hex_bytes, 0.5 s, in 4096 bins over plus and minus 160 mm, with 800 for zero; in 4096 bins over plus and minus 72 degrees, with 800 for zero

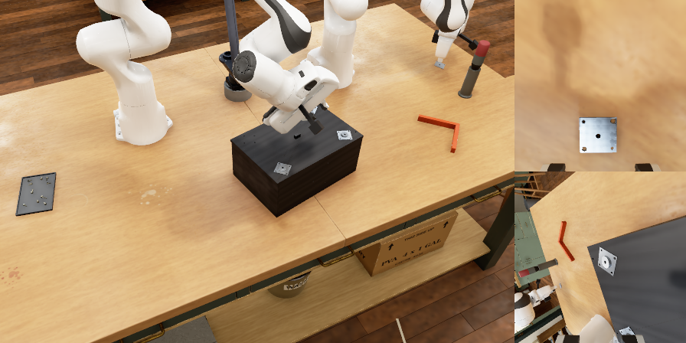R 159 758 974, 67 68 31, -68 72 -13, 30. L 708 946 1566, 0 100 0, -47 0 -88, 50. Camera 998, 0 71 70, 100 0 0

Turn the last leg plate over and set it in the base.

7AC86F5FBA147C6787A0B8007FF8008008008005ED
